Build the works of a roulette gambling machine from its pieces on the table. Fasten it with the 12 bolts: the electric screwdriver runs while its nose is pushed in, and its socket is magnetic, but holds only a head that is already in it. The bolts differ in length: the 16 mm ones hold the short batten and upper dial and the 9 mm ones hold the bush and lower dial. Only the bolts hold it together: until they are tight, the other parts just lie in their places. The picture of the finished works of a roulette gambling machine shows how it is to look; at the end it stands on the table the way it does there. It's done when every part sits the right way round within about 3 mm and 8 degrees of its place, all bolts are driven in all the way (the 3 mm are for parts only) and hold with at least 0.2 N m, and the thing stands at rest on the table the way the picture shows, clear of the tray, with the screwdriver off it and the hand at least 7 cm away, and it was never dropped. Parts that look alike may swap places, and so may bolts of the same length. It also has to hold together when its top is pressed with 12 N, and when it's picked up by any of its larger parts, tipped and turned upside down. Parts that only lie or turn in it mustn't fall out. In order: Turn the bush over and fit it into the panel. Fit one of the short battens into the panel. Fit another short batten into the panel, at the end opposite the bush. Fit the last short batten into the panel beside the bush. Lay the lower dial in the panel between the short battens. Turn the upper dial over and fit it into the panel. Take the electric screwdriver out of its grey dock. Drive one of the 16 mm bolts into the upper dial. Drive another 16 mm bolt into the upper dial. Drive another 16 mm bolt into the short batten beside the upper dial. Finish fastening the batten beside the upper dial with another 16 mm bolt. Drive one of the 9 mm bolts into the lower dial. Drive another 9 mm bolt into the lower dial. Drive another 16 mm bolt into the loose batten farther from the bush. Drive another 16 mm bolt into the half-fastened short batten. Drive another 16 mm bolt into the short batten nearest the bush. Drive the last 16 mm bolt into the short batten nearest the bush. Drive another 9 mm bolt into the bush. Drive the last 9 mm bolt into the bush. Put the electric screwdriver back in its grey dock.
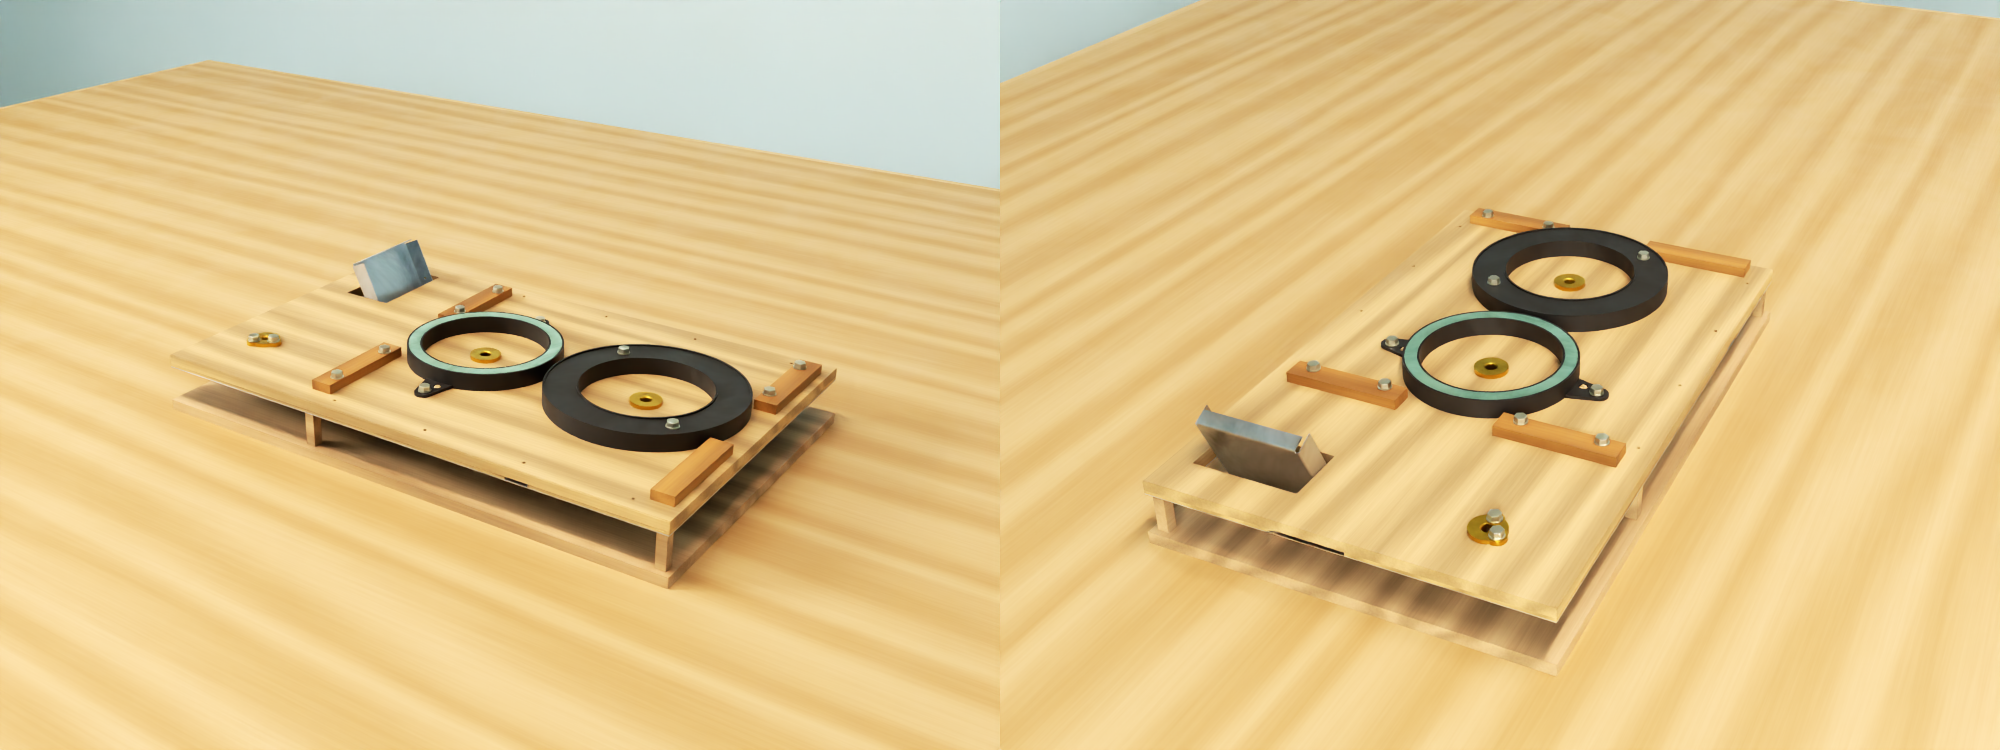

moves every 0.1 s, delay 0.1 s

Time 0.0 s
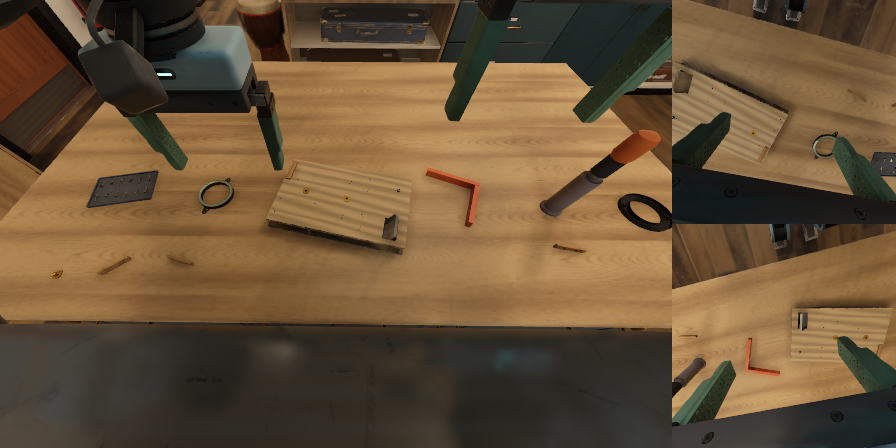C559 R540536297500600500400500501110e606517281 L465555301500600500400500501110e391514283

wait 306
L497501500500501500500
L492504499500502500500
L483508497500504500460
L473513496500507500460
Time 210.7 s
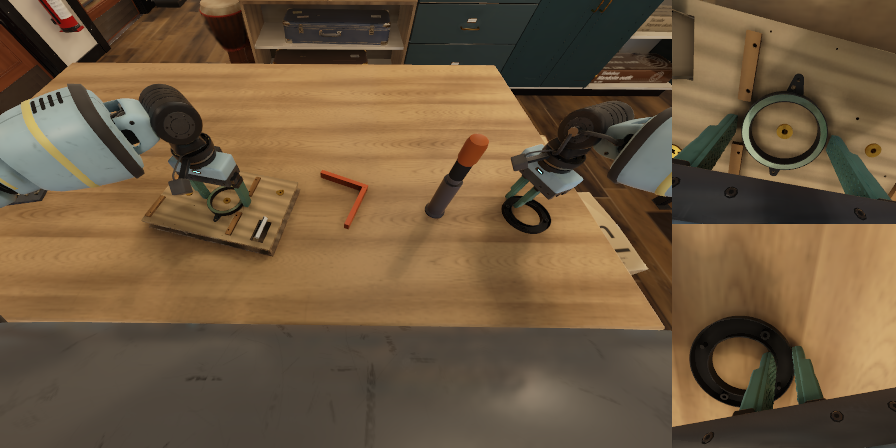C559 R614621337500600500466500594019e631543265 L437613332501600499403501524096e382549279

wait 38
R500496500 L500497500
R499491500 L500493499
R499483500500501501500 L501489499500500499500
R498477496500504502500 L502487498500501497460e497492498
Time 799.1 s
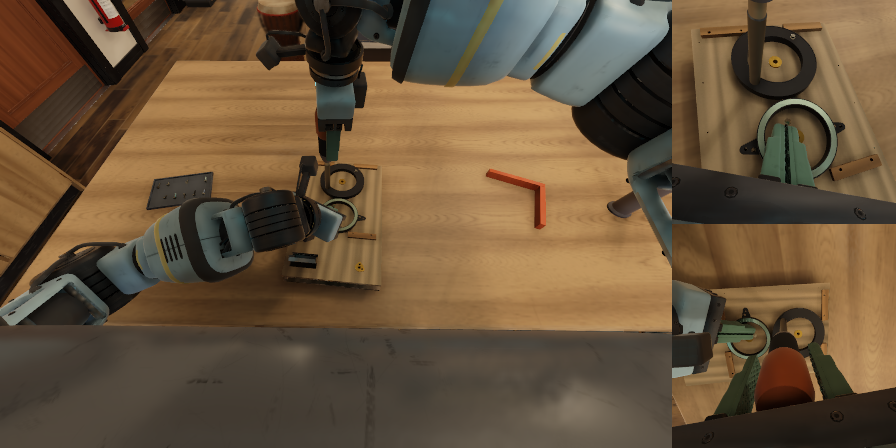C559 R500575336495599511513490599052e573529300 L500610323534575557586500449002e408591278

R499501499497551505500 Le500503499
R499501500498551505500e500496500
R499503499497551505500
R498497501498551505500
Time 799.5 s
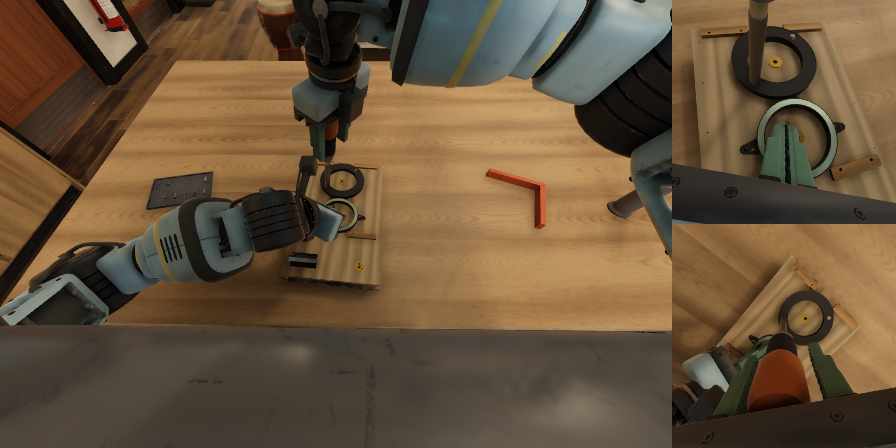C559 R499574335495599511579497561052e573527300 L500610323534575557586500449002e408591278

R498502500497549504500
R498501501497548504500
R499501501498547504500
R499501501498546504500
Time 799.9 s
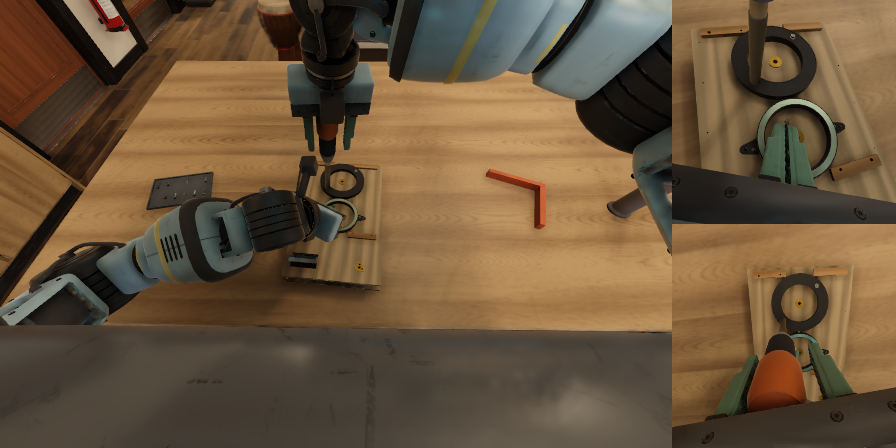C559 R499575335496599510600505492052e572526300 L500610323534575557586500449002e408591278

R498501502498544504500
R498500502498542504500
R499500503498540504500e499495499
R499500503498538504500
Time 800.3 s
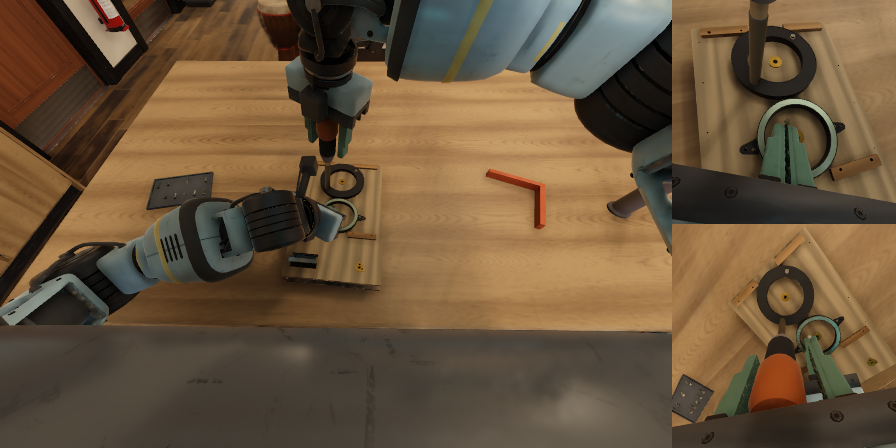C559 R498575335496599509569510428052e571525300 L500610323534575557586500449002e408591279

R499500502498535503500
R499501502498533503500
R500501502499530503500
R500501502499526502500
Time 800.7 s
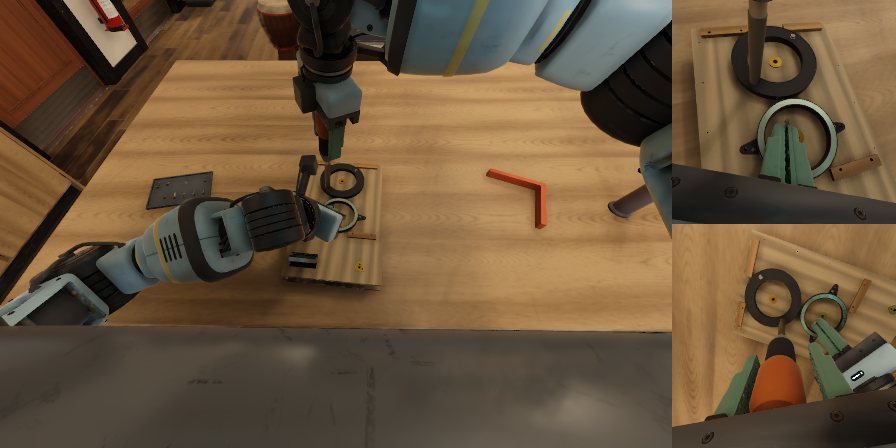C559 R498574335496599509527510404052e571524300 L500609323534575557586500449002e408591278

R500501502499515501500
hold
hold
hold
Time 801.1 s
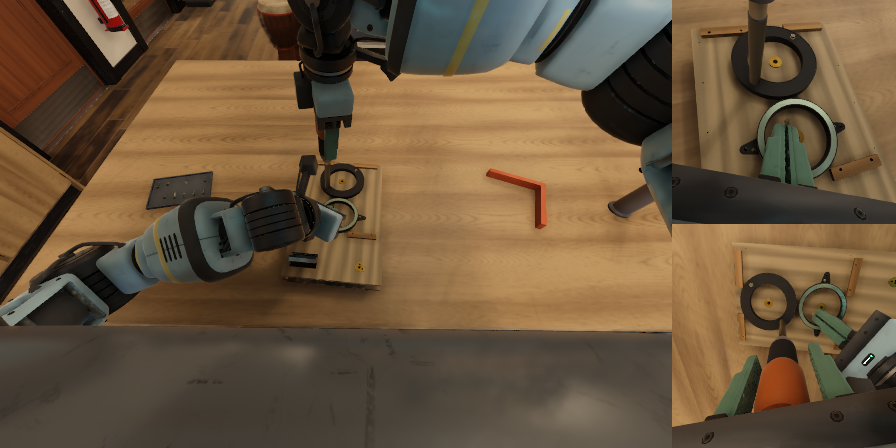C559 R498574335496600509519510402052e571524300 L500609323534575557586500449002e408591278

hold
hold
R499502502
R499502503501500499460
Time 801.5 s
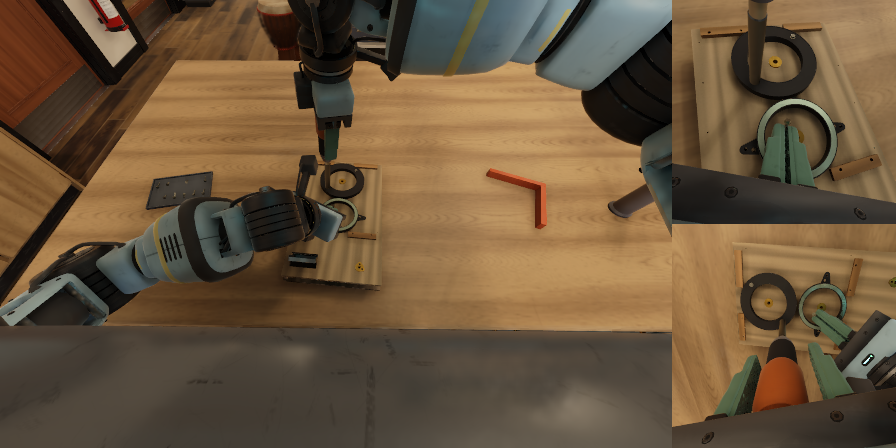C559 R498574335496600509519510402052e570524300 L500609323534575557586500449002e408591278

R500502503501500499460
R500501502500500500460
R500502502500500500490
R500502502500500500490
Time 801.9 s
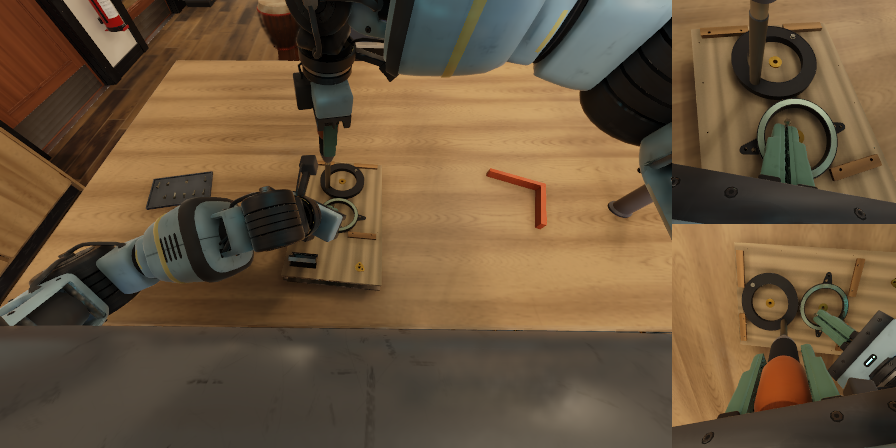C559 R498574336497599510519510402037e570524300 L500609323534575557586500449002e408591278

R500501502500500500490
hold
hold
hold
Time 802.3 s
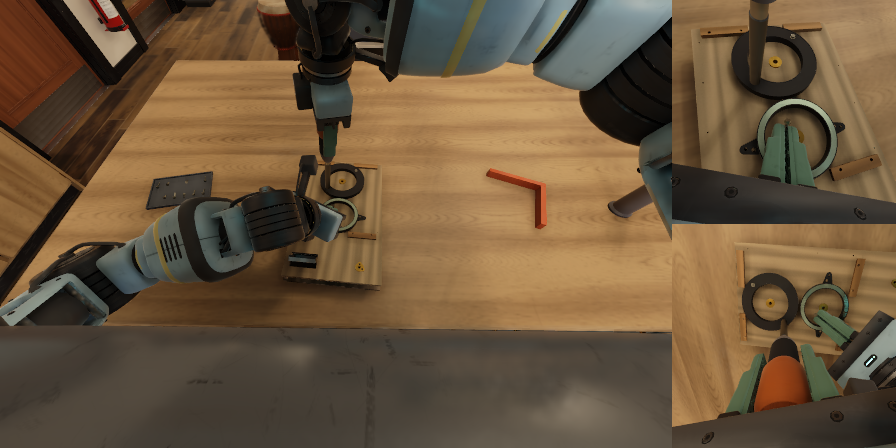C559 R498574336497599510519510402037e570524300 L500609323534575557586500449002e408591278

hold
hold
hold
hold
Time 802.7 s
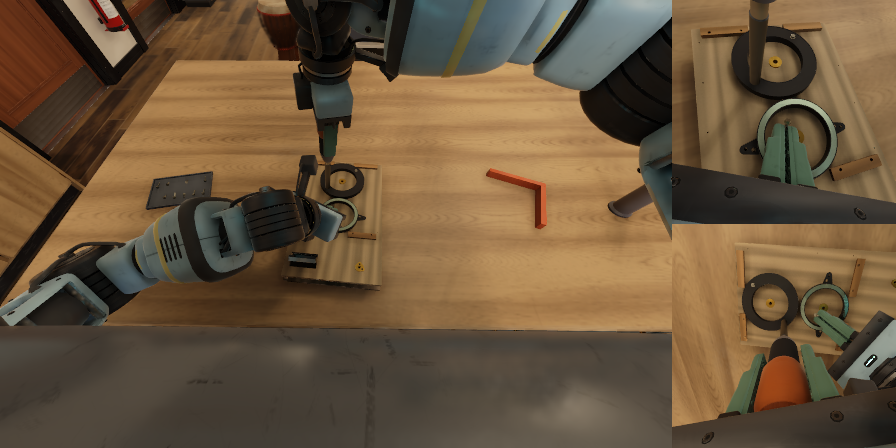C559 R498574336497600509519510402037e570524300 L500609323534575557586500449002e408591278

hold
hold
hold
R500500502500497500500
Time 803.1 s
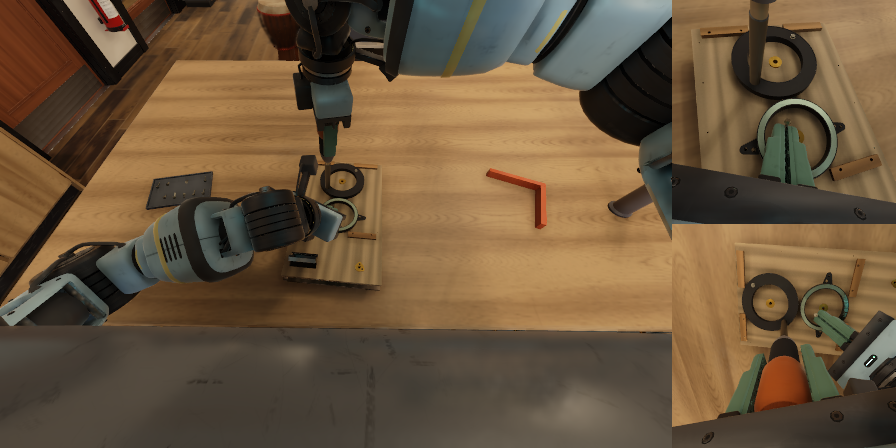C559 R498574336497599510519510402037e570524300 L500609323534575557586500449002e408591279

R501500502500489500500
R502500503500482500500
R502500503500478500500
R501500503500477500500
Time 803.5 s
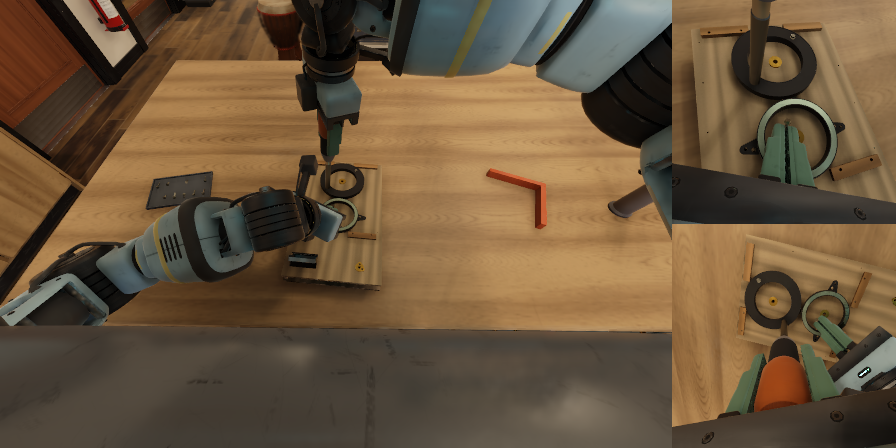C559 R499574336494599509542510410037e572525300 L500609323534575557586500449002e408591278

R501500503500477500500
R501501503500476500500
R501501503500474500500
R501501503501474500500
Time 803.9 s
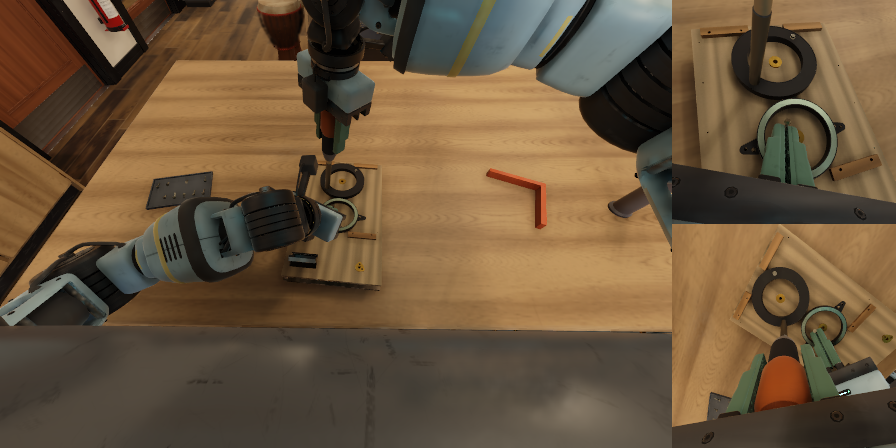C559 R499574337492600506572510432037e572527300 L500609323534575557586500449002e408591278

R501502503501474501500
R501502504500473500500
R501502505500472500500
R501502505500471501500
